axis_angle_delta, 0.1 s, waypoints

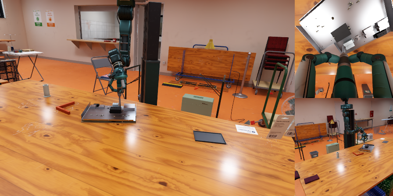R 146 358 127, -1 2 -100, 36 -93 -2, 24, tips 0 -20 136, 18 11 136, -17 10 136. Base. Camera 199 1485 494, -19 -92 -34, -98 19 5

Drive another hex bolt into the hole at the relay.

position: 0.1 0.0 0.1; rotation: -0.86 -0.52 0.00 0.3; gripper: 1.0; thumb: 0.0 1.5 -1.0; index: -1.6 -1.7 -1.6; middle: 1.0 -1.6 -1.1
base: 0.0 0.0 0.0
